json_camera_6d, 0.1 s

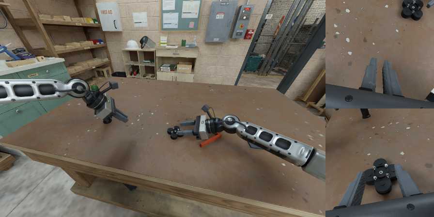R 93 98 534, -85 17 50, 34 -54 77, 53. L -173 44 491, 50 53 68, 40 56 -73, 12. Base. Camera 435, 0 -82 -57
{"right": {"position": [0.093, 0.098, 0.534], "rotation": [-0.401, -0.822, -0.404, 0.341, -0.543, 0.767], "gripper": 0.053}, "left": {"position": [-0.173, 0.044, 0.491], "rotation": [0.768, -0.636, -0.072, 0.395, 0.560, -0.728], "gripper": 0.012}, "base": [0.000, 0.000, 0.000]}

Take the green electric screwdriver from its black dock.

{"right": {"position": [0.093, 0.098, 0.534], "rotation": [-0.400, -0.823, -0.402, 0.342, -0.542, 0.768], "gripper": 0.053}, "left": {"position": [-0.220, 0.035, 0.485], "rotation": [0.716, -0.689, -0.116, 0.414, 0.552, -0.723], "gripper": 0.012}, "base": [0.000, 0.000, 0.000]}
